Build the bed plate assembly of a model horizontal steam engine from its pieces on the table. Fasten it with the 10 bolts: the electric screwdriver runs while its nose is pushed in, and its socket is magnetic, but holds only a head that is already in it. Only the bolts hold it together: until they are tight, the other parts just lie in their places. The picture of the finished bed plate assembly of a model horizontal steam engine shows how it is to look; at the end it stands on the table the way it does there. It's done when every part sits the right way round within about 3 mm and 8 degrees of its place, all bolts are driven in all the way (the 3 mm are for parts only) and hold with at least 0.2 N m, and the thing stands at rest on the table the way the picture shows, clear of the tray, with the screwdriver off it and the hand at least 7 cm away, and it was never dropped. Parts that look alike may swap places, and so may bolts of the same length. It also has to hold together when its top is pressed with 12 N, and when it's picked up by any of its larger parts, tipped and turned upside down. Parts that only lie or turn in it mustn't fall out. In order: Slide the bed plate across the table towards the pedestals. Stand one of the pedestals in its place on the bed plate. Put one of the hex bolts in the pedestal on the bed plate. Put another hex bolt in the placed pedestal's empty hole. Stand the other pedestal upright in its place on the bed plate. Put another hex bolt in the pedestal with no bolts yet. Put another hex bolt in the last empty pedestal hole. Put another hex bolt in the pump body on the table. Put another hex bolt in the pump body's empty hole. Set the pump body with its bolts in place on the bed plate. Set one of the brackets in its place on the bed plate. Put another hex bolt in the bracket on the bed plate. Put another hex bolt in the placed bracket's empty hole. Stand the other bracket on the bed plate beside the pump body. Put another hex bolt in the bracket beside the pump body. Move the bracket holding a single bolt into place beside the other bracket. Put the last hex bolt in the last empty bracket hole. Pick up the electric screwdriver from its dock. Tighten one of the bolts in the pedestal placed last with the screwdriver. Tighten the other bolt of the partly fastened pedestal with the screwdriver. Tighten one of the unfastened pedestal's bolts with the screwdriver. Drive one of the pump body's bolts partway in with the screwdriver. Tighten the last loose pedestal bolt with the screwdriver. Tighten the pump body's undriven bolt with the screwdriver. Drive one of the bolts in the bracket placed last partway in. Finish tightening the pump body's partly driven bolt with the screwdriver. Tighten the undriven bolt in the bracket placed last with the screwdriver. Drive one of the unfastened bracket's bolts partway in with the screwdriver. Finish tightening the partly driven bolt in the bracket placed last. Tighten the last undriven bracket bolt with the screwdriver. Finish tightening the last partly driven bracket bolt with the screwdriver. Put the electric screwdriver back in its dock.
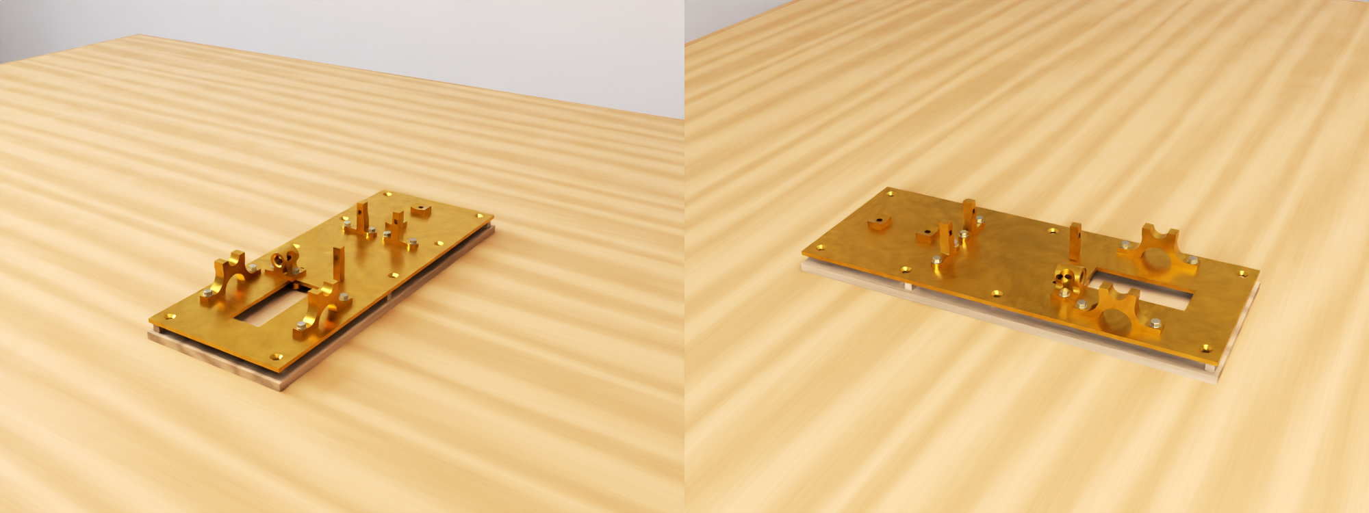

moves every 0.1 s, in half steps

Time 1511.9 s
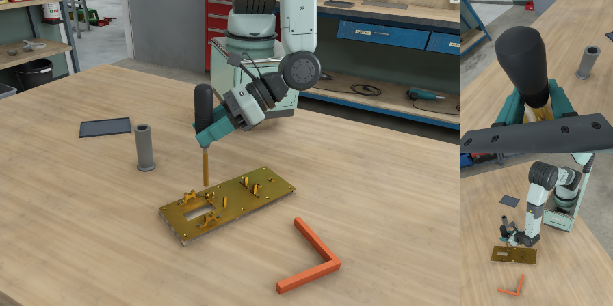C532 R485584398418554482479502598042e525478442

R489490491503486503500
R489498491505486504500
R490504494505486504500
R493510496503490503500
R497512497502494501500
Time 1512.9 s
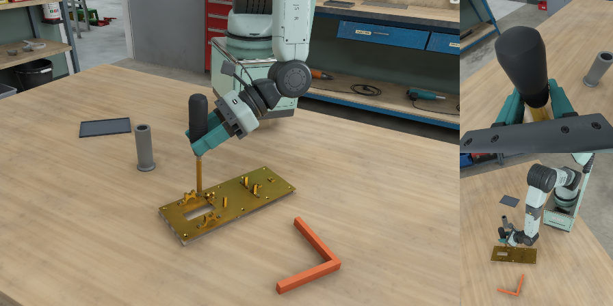C532 R482588396419553474468498595042e524481440

R502502501
hold
hold
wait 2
Re491502498
hold
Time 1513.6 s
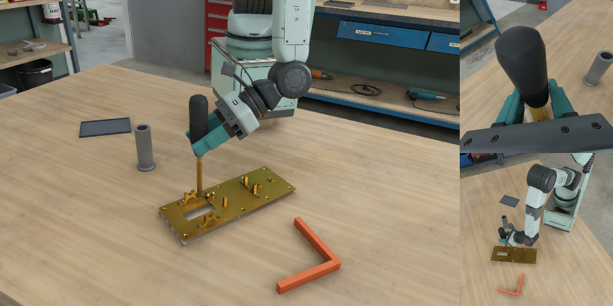C532 R483589397419553474468498595042e523481440

hold
hold
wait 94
R498500499
hold
R498500499
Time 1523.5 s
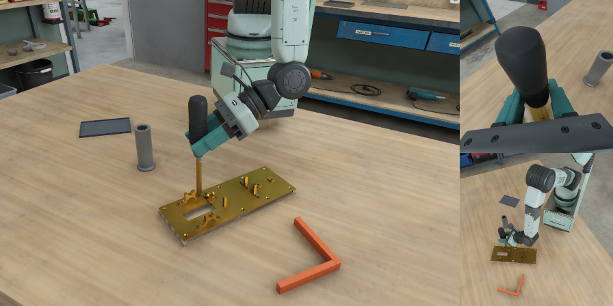C532 R482589396419553474468498595042e523481439

R501502498
R500504500
hold
R500502500
R502504501
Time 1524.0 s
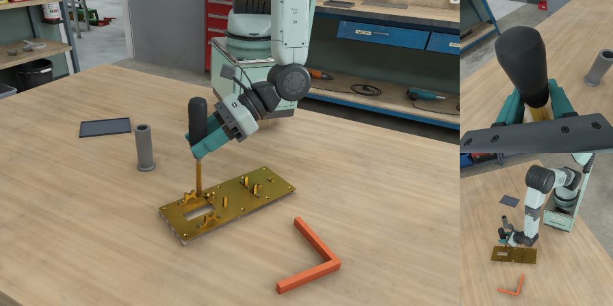C532 R482590396419553474468498595042e523482439

R502506501
R502506501
R500508500
R500508500
hold
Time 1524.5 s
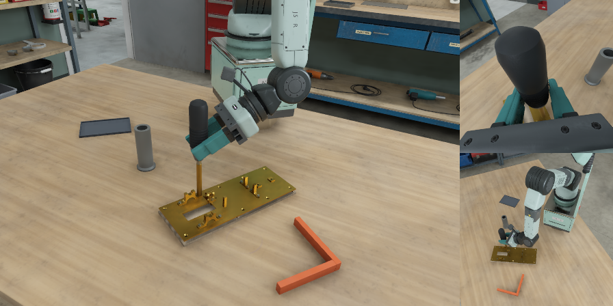C532 R482591396419553474468498595042e523483438

hold
R499504502
hold
hold
hold
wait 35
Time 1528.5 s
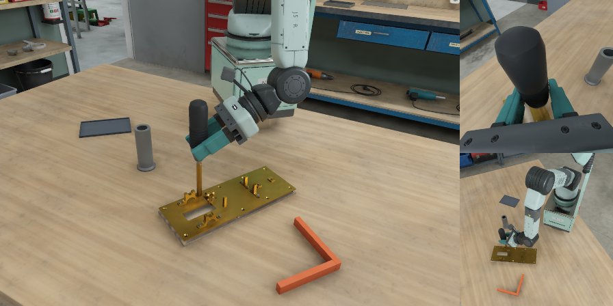C532 R482591396419553474468498595042e523483438

hold
hold
hold
hold
hold
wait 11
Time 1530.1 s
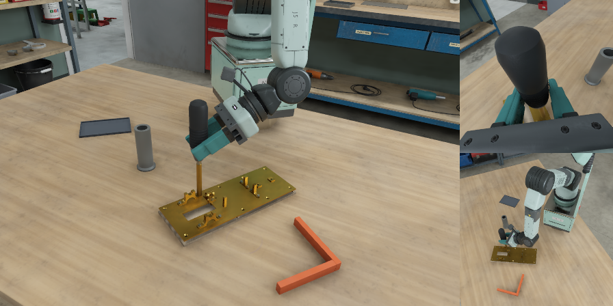C532 R482591396419553474468498595042e523483438

hold
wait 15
R500498500
R500492500
R497480503
R493464505500502500500
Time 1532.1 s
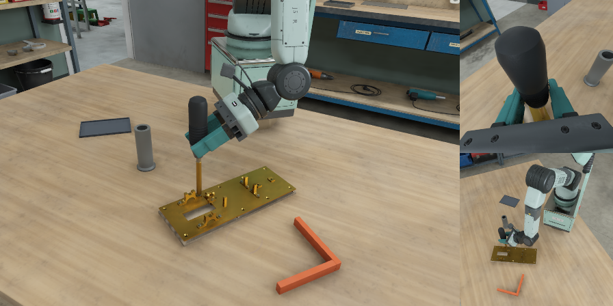C532 R482588397419553474468498595042e523482439

R483450514500506500500
R472446524499510502500
R455440538499518502500
R439434548500524500500
R427432559500528500500
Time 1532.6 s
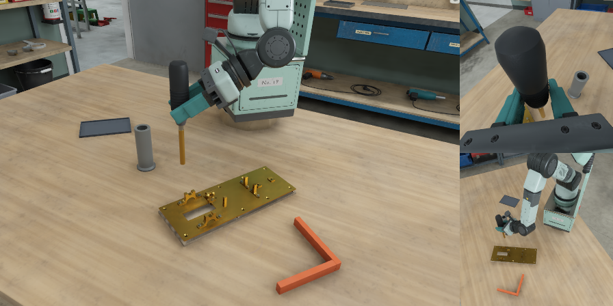C532 R470573406416553486482498598042e518470448

R424438569499532502500
R427446575499534502500
R431452573500532500500
R437462570502530501500
R447480560500524503500
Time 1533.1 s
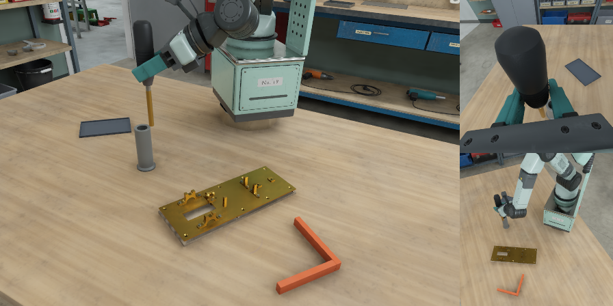C532 R452561425415552510511498599042e509460459

R459496546499518502500
R470506533500514500500
R483516520
R491526511
R498538506
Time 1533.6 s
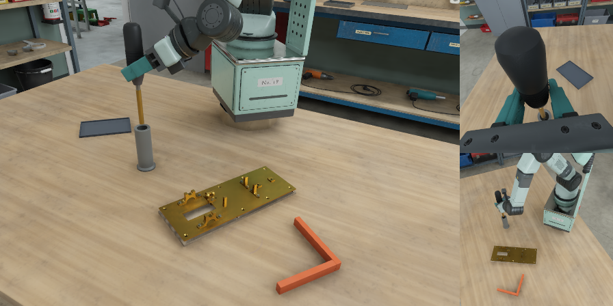C532 R446564432416552517519499598042e505461458

R502546504500502500500
R502552501
R500556500
R499556502
R500554500
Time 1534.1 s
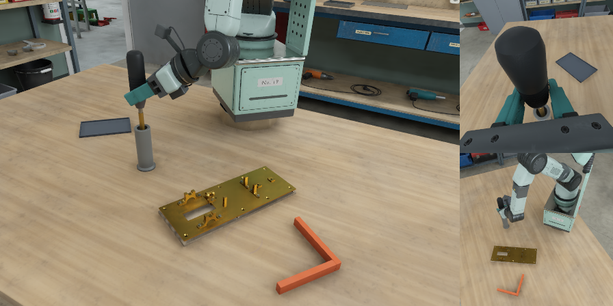C532 R446579432417552518520499598042e504471448

R498552499
R500548500
R500540500
R500532500
R500524500
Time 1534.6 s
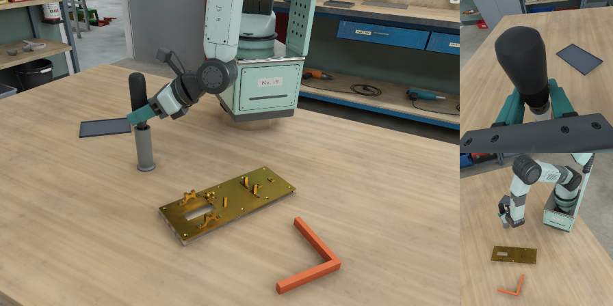C532 R445592432417552518520499598042e502481441

R500516500
R500510500
R500506500
R500504500
hold
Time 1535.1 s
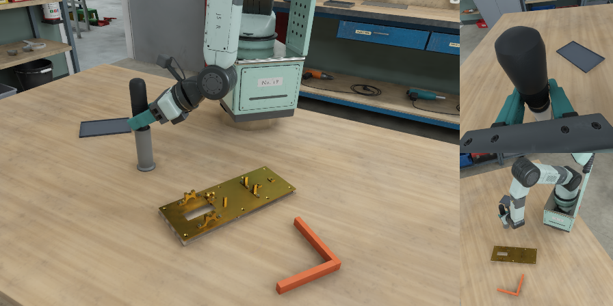C532 R445594432417553518520499598042e502484439

hold
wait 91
R499502502500500500517
hold
hold
hold
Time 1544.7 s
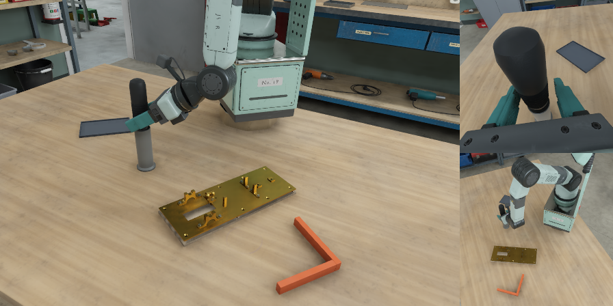C532 R445594432417553518520499598059e502484439

R503500500
R507496498
R511492499
R517490498
R524486496
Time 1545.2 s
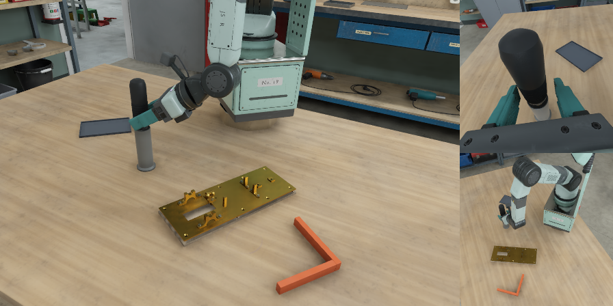C532 R448593432417553518520499598059e503483439

R531484494
R536482494
R538480492
R536480491
R532484493
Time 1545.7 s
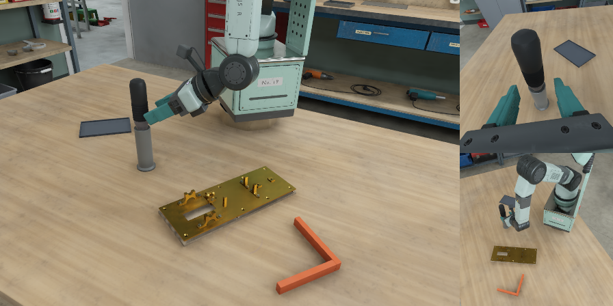C532 R458588430417553517520499598059e508479442

R527486496
R520490498
R511494499
R506496499
hold
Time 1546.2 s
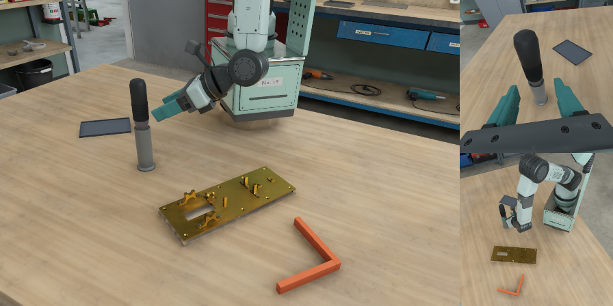C532 R461586430417553518520499598059e511477443

R500500500
hold
hold
hold
hold
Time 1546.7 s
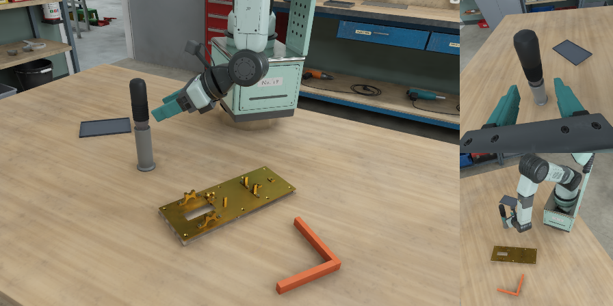C532 R461586430417553518520499598059e511477443

hold
hold
hold
hold
hold
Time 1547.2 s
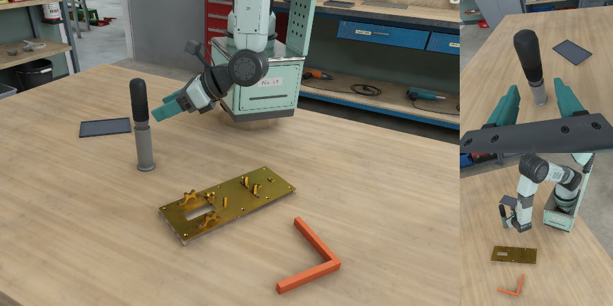C532 R461586430417553518520499598059e511477443

done
